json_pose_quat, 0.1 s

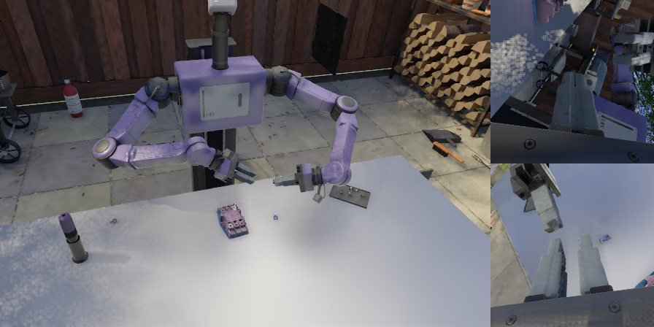R 460 8 170, 26 83 -49, 82 -46 -33, 18. L 460 112 128, -35 -89 -28, 1 -30 95, 0. Base. Camera 1320 -309 958, -74 25 -62, 29 96 4
{"right": {"position": [0.460, 0.008, 0.170], "rotation": [0.371, -0.784, -0.365, -0.340], "gripper": 0.018}, "left": {"position": [0.460, 0.112, 0.128], "rotation": [0.581, 0.794, -0.103, -0.148], "gripper": 0.000}, "base": [0.000, 0.000, 0.000]}

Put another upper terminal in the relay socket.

{"right": {"position": [0.459, 0.023, 0.171], "rotation": [0.380, -0.756, -0.374, -0.378]}, "left": {"position": [0.470, 0.090, 0.147], "rotation": [0.678, 0.699, -0.057, -0.222]}, "base": [0.000, 0.000, 0.001]}
